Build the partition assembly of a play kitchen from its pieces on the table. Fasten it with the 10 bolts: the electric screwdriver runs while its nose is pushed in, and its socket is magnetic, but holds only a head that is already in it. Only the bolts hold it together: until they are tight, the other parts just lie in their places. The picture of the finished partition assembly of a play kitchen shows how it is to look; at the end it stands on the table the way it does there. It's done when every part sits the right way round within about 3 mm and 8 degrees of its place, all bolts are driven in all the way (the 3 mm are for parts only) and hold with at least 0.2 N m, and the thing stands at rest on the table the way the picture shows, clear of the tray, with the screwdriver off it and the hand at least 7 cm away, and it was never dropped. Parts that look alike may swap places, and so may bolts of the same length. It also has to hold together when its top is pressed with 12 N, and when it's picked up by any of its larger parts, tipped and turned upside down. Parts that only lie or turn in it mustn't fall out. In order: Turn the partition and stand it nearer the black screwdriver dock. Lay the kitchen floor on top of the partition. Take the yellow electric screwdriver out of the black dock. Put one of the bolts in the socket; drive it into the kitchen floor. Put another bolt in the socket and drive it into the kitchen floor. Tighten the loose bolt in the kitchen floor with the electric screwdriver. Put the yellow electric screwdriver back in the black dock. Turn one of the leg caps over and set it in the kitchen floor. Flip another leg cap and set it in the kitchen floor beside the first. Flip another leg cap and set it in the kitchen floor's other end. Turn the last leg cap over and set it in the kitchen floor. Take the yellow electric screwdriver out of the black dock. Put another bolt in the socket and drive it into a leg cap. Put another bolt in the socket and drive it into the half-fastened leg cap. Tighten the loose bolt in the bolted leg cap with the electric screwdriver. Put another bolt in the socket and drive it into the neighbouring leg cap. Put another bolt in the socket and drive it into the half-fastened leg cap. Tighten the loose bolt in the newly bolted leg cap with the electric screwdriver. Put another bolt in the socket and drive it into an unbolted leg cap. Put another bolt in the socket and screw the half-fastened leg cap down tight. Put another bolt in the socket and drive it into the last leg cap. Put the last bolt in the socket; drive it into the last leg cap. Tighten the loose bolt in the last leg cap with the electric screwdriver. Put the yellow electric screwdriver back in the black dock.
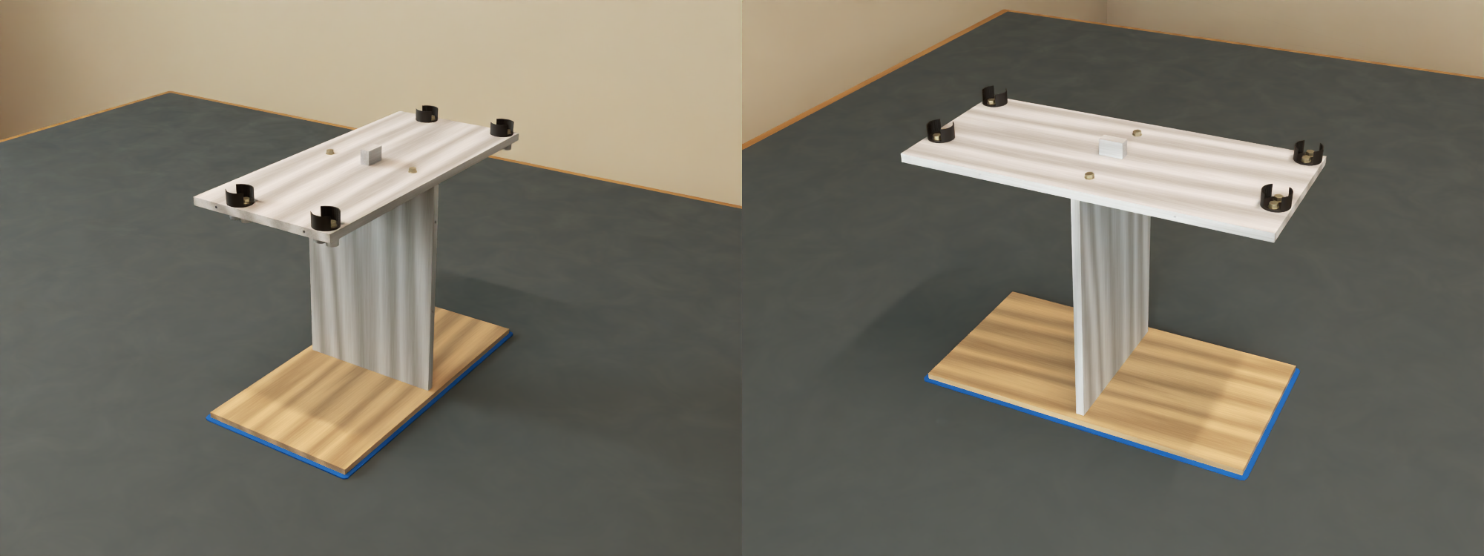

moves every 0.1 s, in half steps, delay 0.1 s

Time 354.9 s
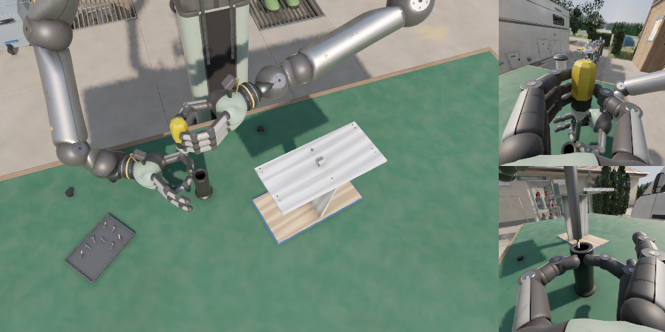C561 R467694352599499486486500401005t500488628i523580644m500510630r477580644e385640417 L468649353420502440440499580027t500524644i523479647m500479646r477479646e591623426

hold
hold
hold
hold
hold
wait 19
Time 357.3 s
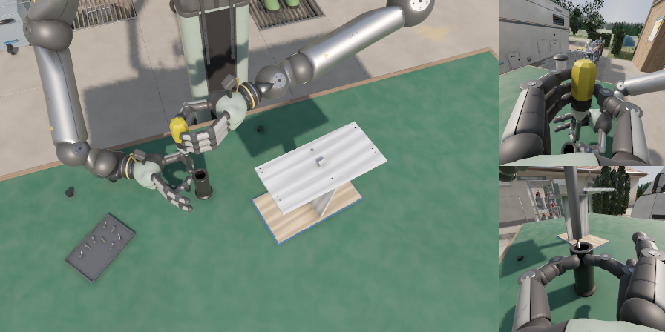C561 R467694352599499486486500401005t500488628i523580644m500510630r477580644e385640417 L468649353420502440440499580027t500524644i523479647m500479646r477479646e591623426

hold
hold
hold
Rm500501500
hold
hold
hold
hold
Rm500500501
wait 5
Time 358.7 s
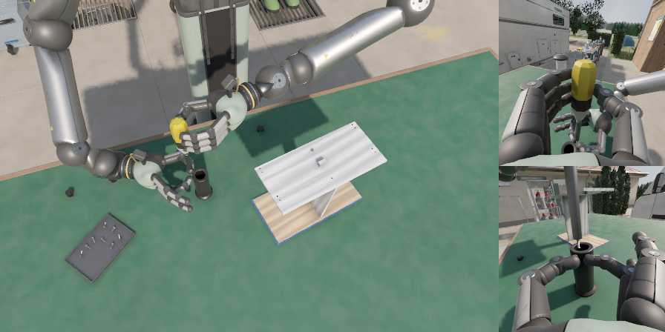C561 R467694352599499486486500401005t500488628i523580644m500510630r477580644e385640417 L468649353420502440440499580027t500524644i523479647m500479646r477479646e591623426

hold
hold
Rm500500501
hold
hold
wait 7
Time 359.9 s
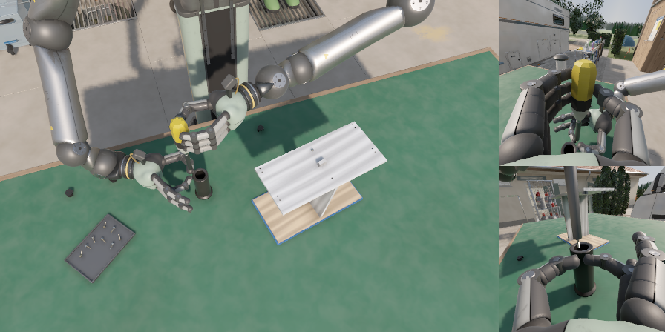C561 R467694352599499486486500401004t500488628i523580644m500510630r477580644e385640417 L468649353420502440440499580027t500524644i523479647m500479646r477479646e591623426

hold
hold
hold
Rm500501501
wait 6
Li500515494
hold
hold
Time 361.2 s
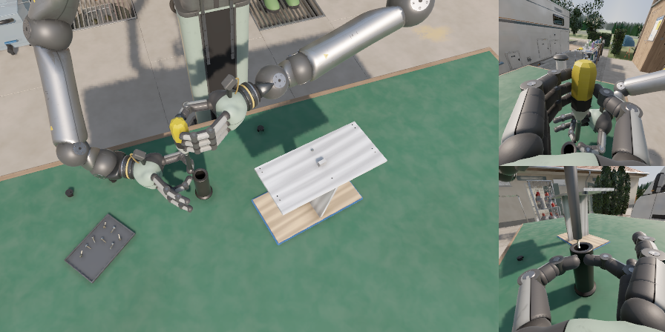C561 R467694352599499486486500401005t500488628i523580644m500510630r477580644e385640417 L468649353420502440440499580027t500524644i523480647m500479646r477479646e591623426

Li500515495
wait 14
Rm500501500
hold
hold
hold
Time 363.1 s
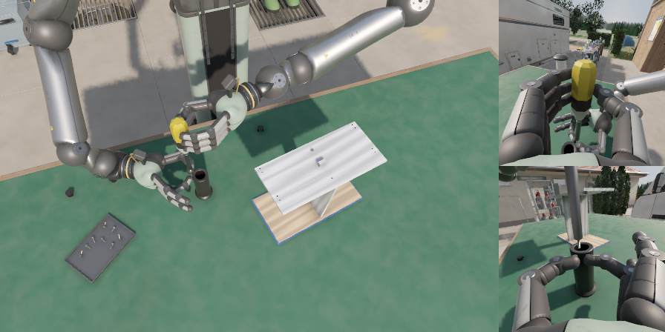C561 R467694352599499486486500401005t500488628i523580644m500510629r477580644e385640417 L468649353420502440440499580027t500524644i523479647m500479646r477479646e591623426

Rm500500501
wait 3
Re487490494
Re475482491
Re474478491
Re476478490
Re480480487
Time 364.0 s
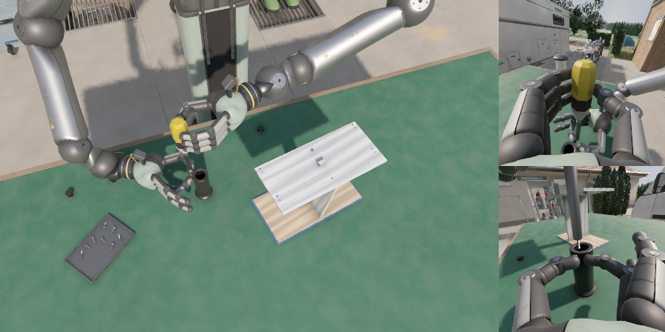C561 R467694352599499486486500401005t500488628i523580644m500510630r477580644e381636416 L468649353420502440440499580027t500524644i523479647m500479646r477479646e591624426

Re482480486
Re485480485
Re488482484
R504498502e490484483
Re492484479
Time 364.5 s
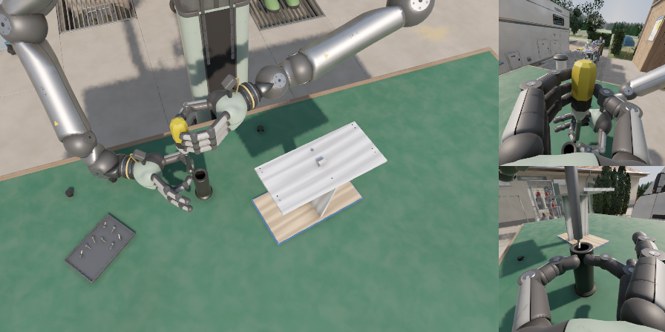C561 R467694352599499486486500401005t500488628i523580644m500510630r477580644e376631412 L468649353420502440440499580027t500524644i523479647m500479646r477479646e591623426

R501496503t500497500i500504498m500504501r500504498 L504494502
R494496504t500493501i500513493m500509502r500513493e494492493 L513490499497500501500
R490492507500504500500t500490501i500514492m500514501r500516490 L526482496
R492484508501510503500t500488501i500513491m500513500r500515490 L541472492498502504500
R504472511500520504500t500487501i500510492m500511499r500511492 L553460488498502505500
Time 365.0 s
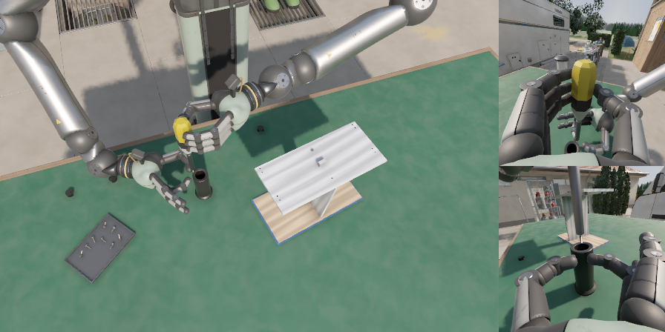C561 R466693352599499484484501401021t500481628i523592638m500520631r477593637e372626411 L472646352420501440440499580027t500524644i523479647m500479646r477479646e595621427

R522458514501534507500t500487501i500509493m500510500r500507494 L567454486497502507500e543464512
R543446517504546511500t500487504m500511504 L574450485495502507500
R563440516506556511500t500487509m500511509r500501499 L578450486496502505500
R576438516508564512500t500488512m500510512r500504496e518532584 L581452485498500505500
R581440516511568514500t500489513m500508511r500504496 L582454483498500505500
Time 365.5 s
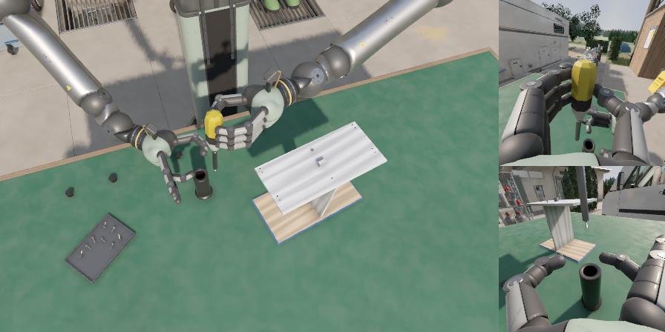C561 R475682354588507453453501412051t500465632i523602629m500534635r477599633e367625427 L488636348419495442442499581027t500524644i523479647m500479646r477479646e606613432

R583446515514564513500t500489509m500511508 L578458486498502504500e538460523
R585452515514560513500t500489505m500512504r500504496e635596592 L581460485
R588456514515552511500t500489501m500512501r500504496e662592569 L582468488
R595458513514540508500t500490500m500510500r500504496 L584472489500502500500
R600458511512530507500t500492499 L586476487501502498500
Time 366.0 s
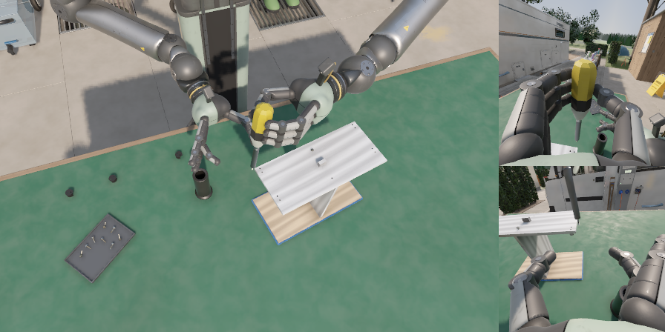C561 R496669357547524415412502452086t500448646i523602630m500551647r477599632e394646450 L511625343419493442442498582027t500524644i523479647m500479646r477479646e616602439

R600462511507520505500e668530530 L588482488502502496500
R599470508504510502500t500498500 L587488490502502495500
R594478504r500504496 L585496491503500493500e518468523
R587488501e591500485 L580498491503500493500
R573498497500500500500e565504461 L570504494502500495500
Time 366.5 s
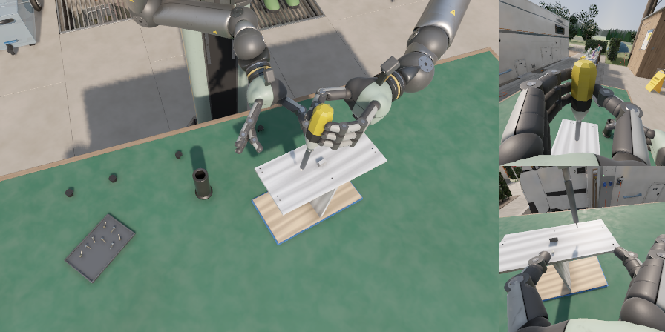C561 R523660359532531410406501467099t500440645i523602630m500557646r477598633e435653457 L535622340418497443443498582027t500524644i523479647m500479646r477479646e623593448

R556506496e542508444 L554508495502500496500
R533512495r500504496e523506453 L534512497502500496500
R516514494 L518512499
R505510498 L506510501
R500506500 L499506502
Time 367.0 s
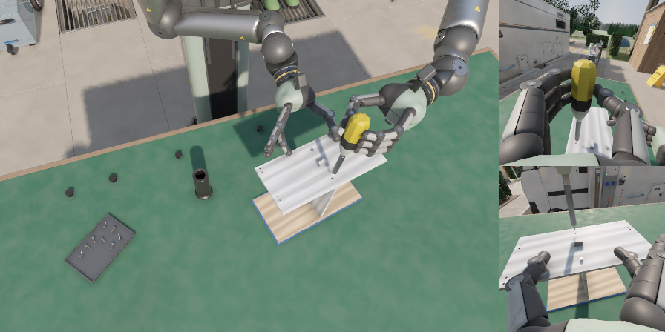C561 R537663357531531410406500467100t500440645i523602630m500557646r477598633e446654448 L549625338417501444444499583027t500523644i523479647m500479646r477479646e625591451

Rr500504496
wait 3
Rr500504496
hold
R497498501
hold
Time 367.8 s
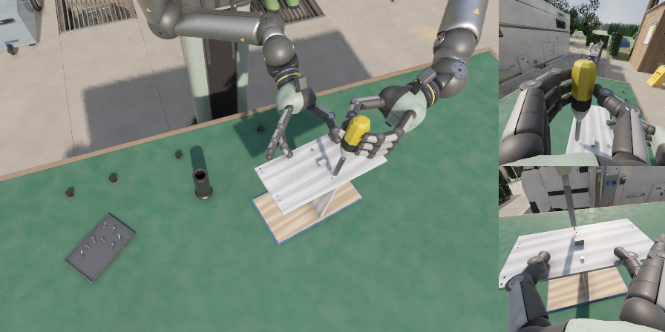C561 R537664357532531410406501467100t500440645i523602630m500557646r477597634e446654448 L550626338418501443443499582027t500523644i523479647m500479646r477479646e624591450

hold
Rr500504496
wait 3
Rr500504497
hold
hold
Rr500504496
